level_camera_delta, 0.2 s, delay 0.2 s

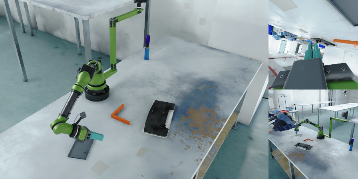R -144 911 901, 84 50 21, -44 39 81, 6. Camera 1005, 2 56 83, 100 -3 0

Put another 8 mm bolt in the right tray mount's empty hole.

R564500532451429497494
